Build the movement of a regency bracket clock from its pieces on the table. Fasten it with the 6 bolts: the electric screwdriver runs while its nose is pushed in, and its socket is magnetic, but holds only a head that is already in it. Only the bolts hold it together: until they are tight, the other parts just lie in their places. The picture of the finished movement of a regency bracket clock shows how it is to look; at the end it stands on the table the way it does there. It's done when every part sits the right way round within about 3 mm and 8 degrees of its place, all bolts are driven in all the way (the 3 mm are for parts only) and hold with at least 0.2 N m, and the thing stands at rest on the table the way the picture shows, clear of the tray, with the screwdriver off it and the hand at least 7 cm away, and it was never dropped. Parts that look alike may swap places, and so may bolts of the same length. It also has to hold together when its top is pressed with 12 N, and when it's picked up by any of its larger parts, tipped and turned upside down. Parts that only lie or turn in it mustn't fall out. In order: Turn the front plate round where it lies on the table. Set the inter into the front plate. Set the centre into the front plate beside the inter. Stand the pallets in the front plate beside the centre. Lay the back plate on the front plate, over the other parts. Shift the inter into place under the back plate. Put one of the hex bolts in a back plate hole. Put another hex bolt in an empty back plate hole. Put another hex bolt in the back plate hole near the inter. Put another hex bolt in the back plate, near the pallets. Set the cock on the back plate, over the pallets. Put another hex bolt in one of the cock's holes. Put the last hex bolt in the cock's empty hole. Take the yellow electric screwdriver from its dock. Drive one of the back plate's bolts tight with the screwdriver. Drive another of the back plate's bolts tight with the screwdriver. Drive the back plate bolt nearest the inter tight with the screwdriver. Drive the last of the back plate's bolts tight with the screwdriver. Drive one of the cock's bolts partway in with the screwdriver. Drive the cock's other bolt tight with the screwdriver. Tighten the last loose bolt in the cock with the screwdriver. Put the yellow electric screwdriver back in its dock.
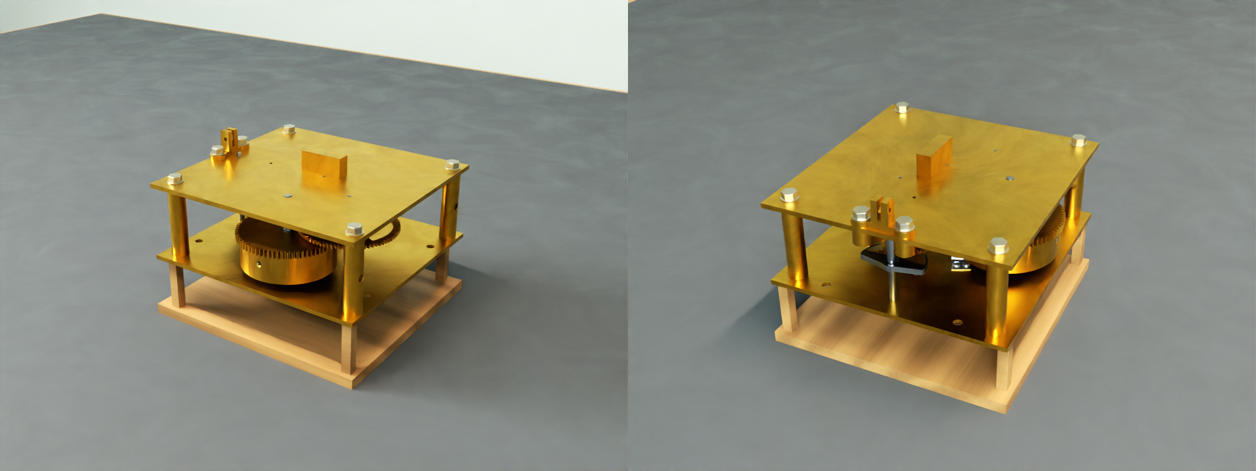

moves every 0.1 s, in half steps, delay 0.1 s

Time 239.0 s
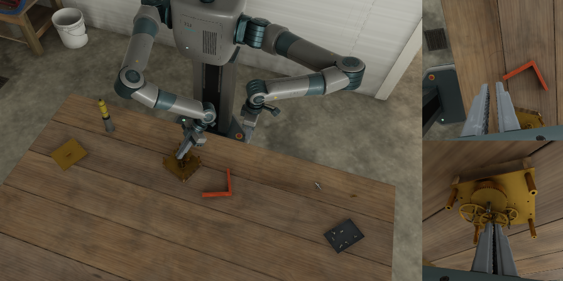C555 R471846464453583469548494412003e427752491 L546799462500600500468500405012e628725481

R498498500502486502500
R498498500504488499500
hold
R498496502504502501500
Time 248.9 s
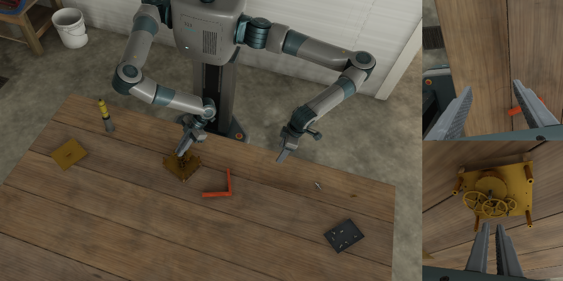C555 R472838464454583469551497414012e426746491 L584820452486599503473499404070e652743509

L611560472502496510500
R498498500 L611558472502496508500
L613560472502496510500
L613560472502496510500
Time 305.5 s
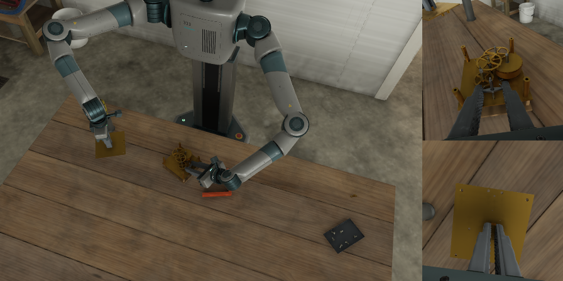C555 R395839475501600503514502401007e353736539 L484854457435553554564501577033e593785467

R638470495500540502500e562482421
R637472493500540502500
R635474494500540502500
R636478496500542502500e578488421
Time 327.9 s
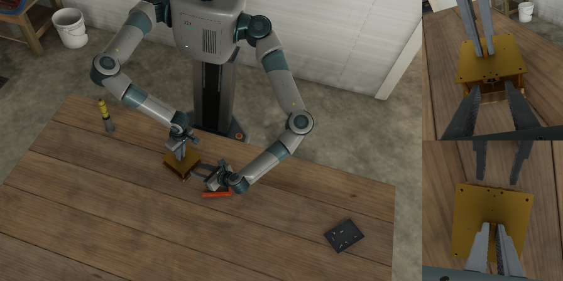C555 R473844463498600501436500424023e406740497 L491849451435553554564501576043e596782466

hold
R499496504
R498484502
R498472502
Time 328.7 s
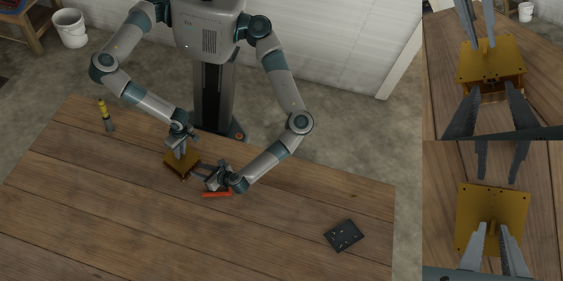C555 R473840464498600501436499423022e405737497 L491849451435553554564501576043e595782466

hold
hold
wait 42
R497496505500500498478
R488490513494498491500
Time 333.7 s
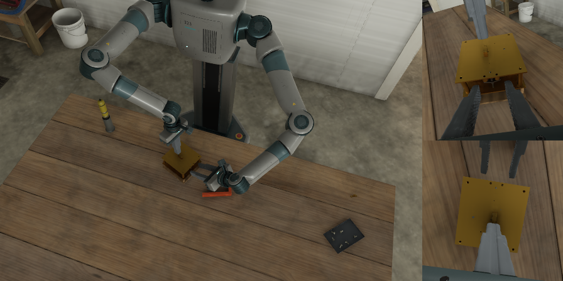C555 R470837467508599493437499423000e396736501 L491850451435553554564501576043e595782466

R441512575462494450500
R450532569464494452500 L500498502
R462544556467494458500
R478548541475496466500
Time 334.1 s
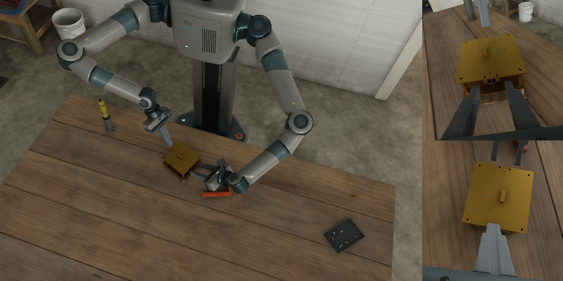C555 R461840478534590474439500421000e368745521 L491849451435553554564501576043e595782466

R489550525481498475500
R500552510e481564540
R508554500493500493500
R513548493
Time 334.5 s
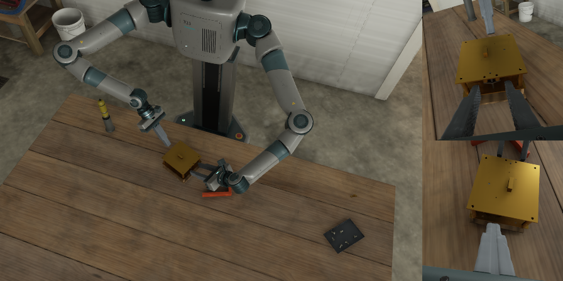C555 R458848481546582466440500420000e356760537 L491849451435553554564501576043e596782466

R513540493
R509524494500500500500
hold
hold
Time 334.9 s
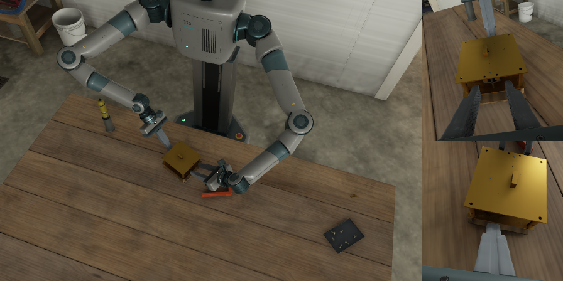C555 R460854480546582465440499420000e358766536 L491849451435553554564501576043e595782466

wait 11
R502498502
R510496498
R515496495
R519496492e516496478
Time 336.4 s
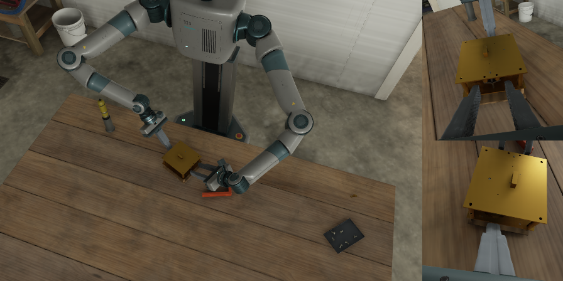C555 R461854480546582465440499420000e359766536 L491849451435553554564501576043e595782466

R517496493
R513496495
R508498498
R504498499
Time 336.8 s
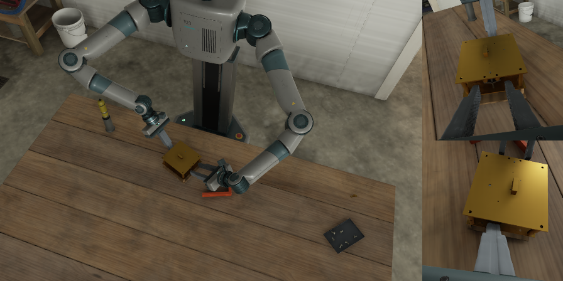C555 R463854479546582465440499420000e361766533 L491849451435553554564501576043e595781466

R504498499
hold
hold
R502498500
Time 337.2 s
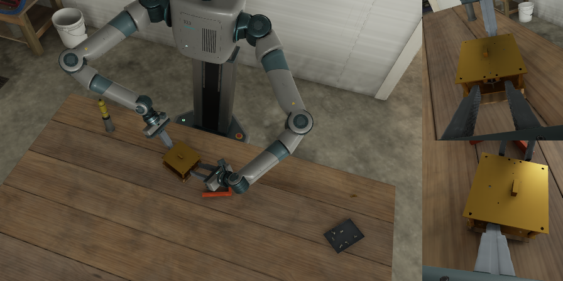C555 R464854478546582465440499420000e361766532 L491849451435553554564501576043e595781467

R502498500
hold
R504498499
hold
R504498499
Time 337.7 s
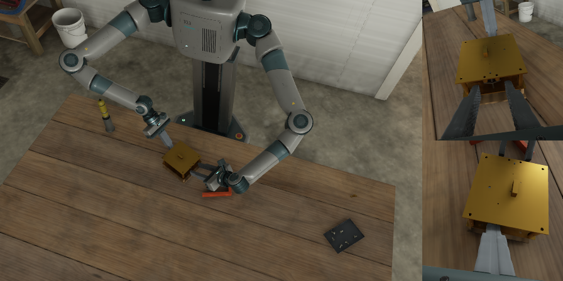C555 R464854478546582465440499420000e361766532 L491849451435553554564501576043e595781466

R504498499
R506498499
hold
hold
hold
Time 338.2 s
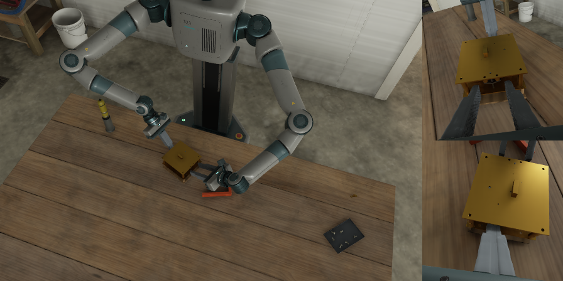C555 R464854478546582465440499420000e362766532 L491849451435553554564501576043e595781467

hold
hold
hold
hold
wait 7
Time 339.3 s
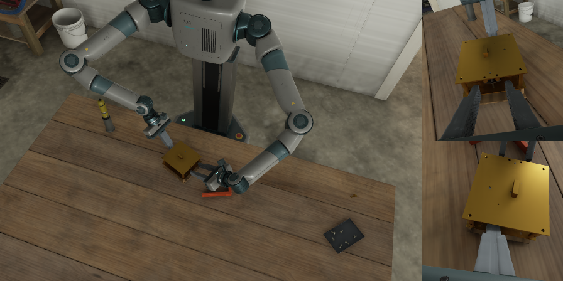C555 R465854478546582465440499420000e362767532 L491849451435553554564501576043e595781467

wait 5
R502496500
R498496500
hold
hold
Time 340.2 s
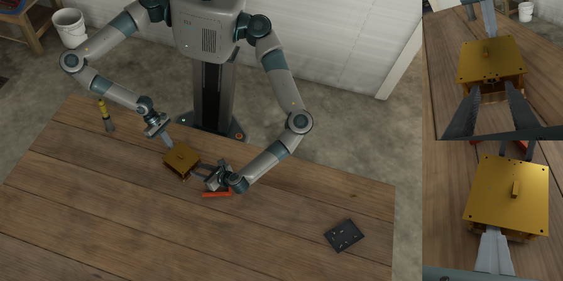C555 R465854478546582465440499420000e362767532 L491849451435553554564501576043e595781467

R500496500
R500496498500500498500
hold
R502496500
hold
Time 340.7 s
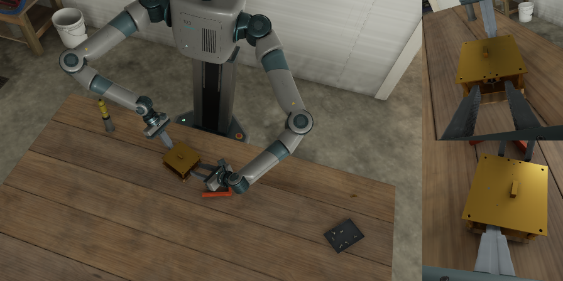C555 R464854478546582466440500420000e362766532 L491849451435553554564501576043e595781467

hold
R502496500
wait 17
R497490505
R486482511
R474472521
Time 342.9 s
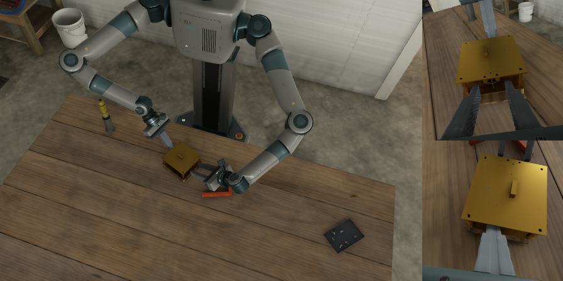C555 R464854478546582466440500420000e362766532 L491849451435553554564501576043e595781467

R465466529
R464468534e466468533
R467472531
R476480521
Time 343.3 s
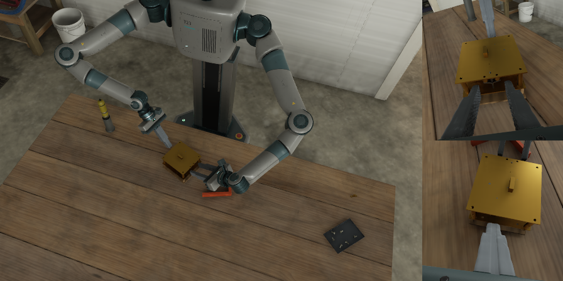C555 R459849482547581465440500420000e357763537 L491849451435553554564501576043e595781467

R486488513
hold
hold
hold
R500498502498500500500
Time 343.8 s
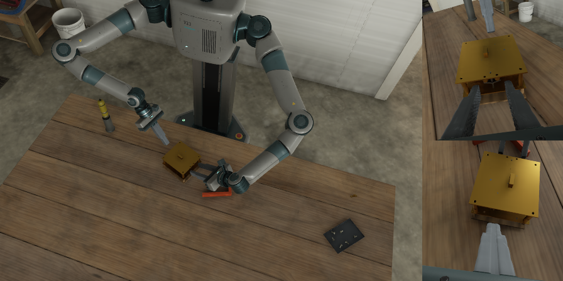C555 R456847483547581465440500420000e354760540 L491849451435553554564501576043e596782466

hold
hold
hold
hold
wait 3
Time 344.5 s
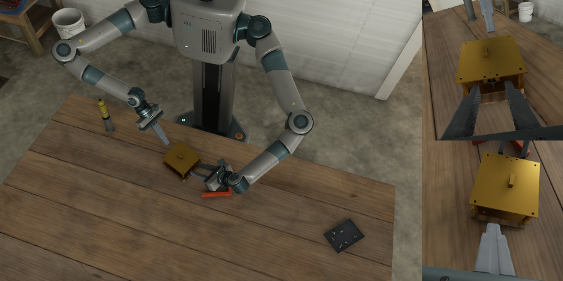C555 R456847483547581465440499420000e354760540 L491849451435553554564501576043e596782466

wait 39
R495492505
R482476510
R462454516e475448527
R441432522
R426416529
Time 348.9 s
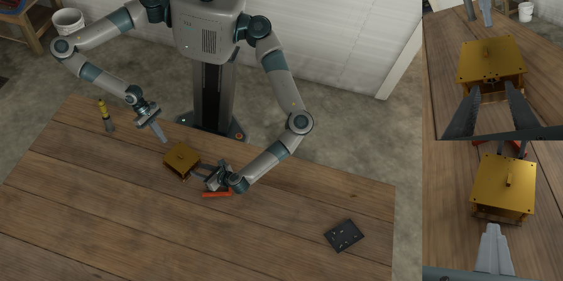C555 R453843485546581464440499420000e352758542 L491850451435553554564501576043e596782466

R415408533e453396583
R407406535
R403408535
R401412536e460436620
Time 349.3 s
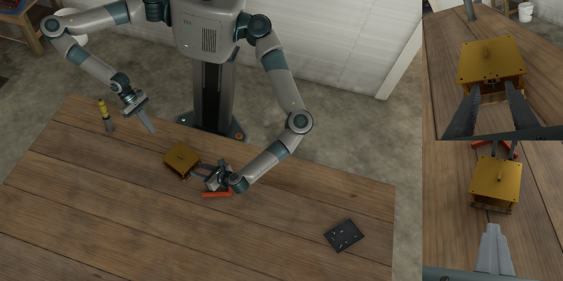C555 R439829489546581464440499420000e345742555 L491849451435553554564501576043e595781467

R401412536e464460629 Le500508498
R399416538
R396424539
R392432540
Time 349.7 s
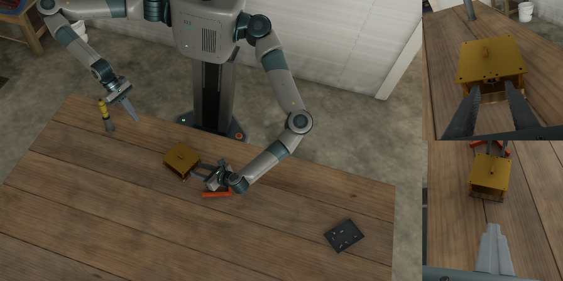C555 R423816495546581464440499420000e338734576 L491850451435553554564501576043e595782467

R385440539
R382448542
R378452544
R379460546
